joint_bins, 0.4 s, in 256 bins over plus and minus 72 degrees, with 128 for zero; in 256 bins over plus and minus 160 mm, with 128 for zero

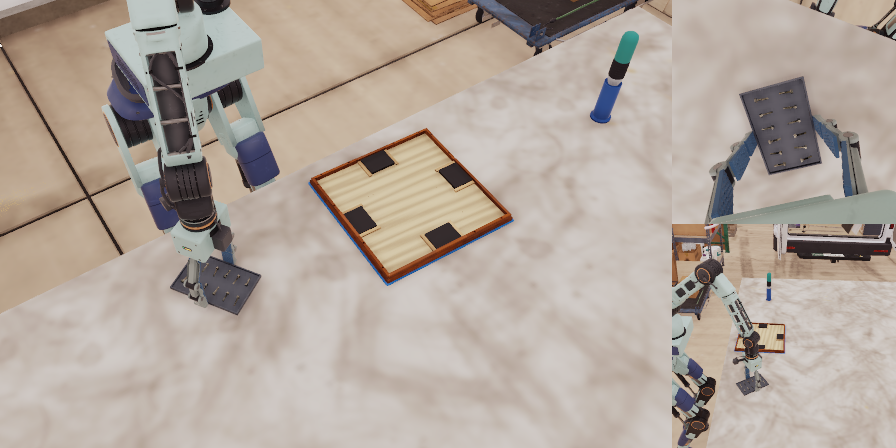R joints 21 44 0 110 0 27 -54, 459 -167 28, 0 0 -100, -53 85 0, 96. Torso joints 355. Base. Camera 1208 -375 1099, -53 34 -78, 56 83 -1

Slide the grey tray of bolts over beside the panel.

111 127 123 132 136 126 153 157 128 128 128 128
